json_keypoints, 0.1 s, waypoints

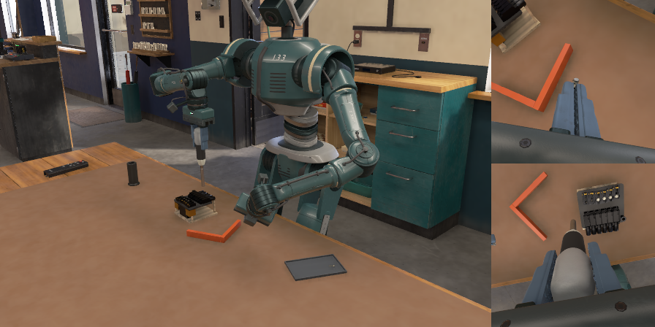R 394 -19 274, -1 0 -100, 2 -100 0, 35. L 377 198 84, -31 -71 -63, -61 66 -44, 2. Base. Camera 1211 1233 722, -59 -74 -33, -77 63 -3
{"right": {"points": [394.8, -18.7, 393.7, 393.3, 8.5, 273.8, 394.5, -46.0, 273.7]}, "left": {"points": [414.7, 282.8, 159.9, 370.4, 205.1, 79.2, 383.6, 190.7, 88.7]}, "base": [0.0, 0.0, 0.000]}

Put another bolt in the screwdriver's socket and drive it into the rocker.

{"right": {"points": [391.9, -11.5, 399.1, 392.0, -1.3, 279.1, 392.5, -21.6, 279.1]}, "left": {"points": [419.0, 269.3, 156.7, 372.7, 186.0, 83.1, 386.2, 173.5, 91.5]}, "base": [-0.6, 0.1, 0.000]}
